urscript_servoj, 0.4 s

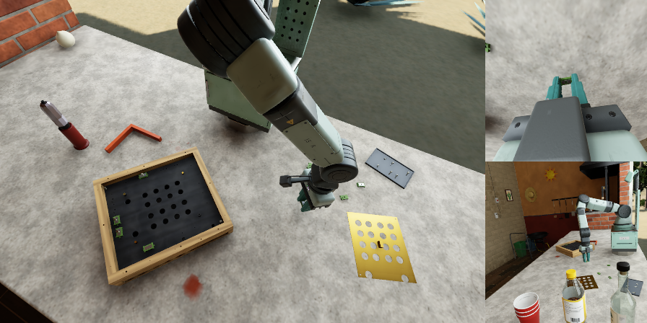R joints -14 68 49 109 -78 46 -17, 284 320 52, 1 1 -100, 79 61 1, 22. Camera 604 231 644, -51 -19 -84, -44 89 6
servoj([-0.2503, 1.1821, 0.8515, 1.9092, -1.3648, 0.7969, -0.2958])
rq_move(195)

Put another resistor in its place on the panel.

servoj([-0.1569, 0.9619, 0.9483, 2.0187, -1.2782, 0.8618, -0.2724])
rq_move(210)
